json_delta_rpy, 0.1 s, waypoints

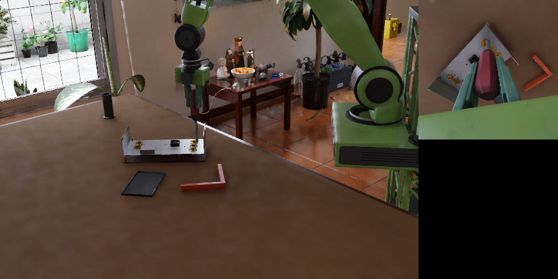R 641 12 162, 0 0 -100, -94 33 0, 28. Base. Camera 256 1571 725, 20 -90 -39, -98 -19 -4

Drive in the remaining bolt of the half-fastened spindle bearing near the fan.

{"arm": {"position": {"x": -0.1, "y": 0.0, "z": 9.1}, "rotation": {"roll": 0.2, "pitch": 0.0, "yaw": 0.2}, "grip": 0.00}, "base": {"forward": -0.2, "left": 0.2, "turn_left": 0.0}}
